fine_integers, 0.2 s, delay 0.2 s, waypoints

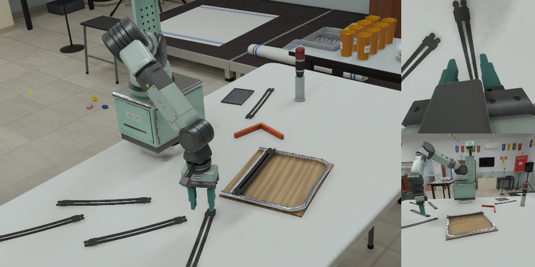R 454 -289 89, 0 0 -100, 88 48 0, 42. Camera 1361 -1194 1006, -62 63 -47, 74 67 -8
45381,-28857,8862,15979,27025,-23,4206

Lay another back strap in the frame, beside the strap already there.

47992,-33234,5862,15978,26992,-47,4206
